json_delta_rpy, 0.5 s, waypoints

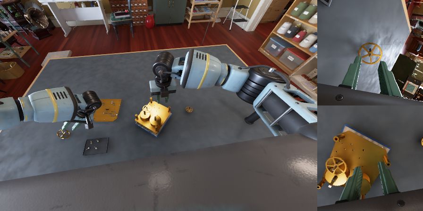R 507 -84 135, 1 0 -100, -1 -100 0, 30. L 464 398 58, -23 75 -62, -21 58 79, 31. Camera 160 -11 592, 57 -9 -82, -15 -99 0

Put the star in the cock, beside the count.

{"right": {"position": {"x": -3.6, "y": -108.1, "z": -10.8}, "rotation": {"roll": 0.1, "pitch": 0.5, "yaw": 0.0}}, "left": {"position": {"x": -0.1, "y": -0.2, "z": 0.2}}}
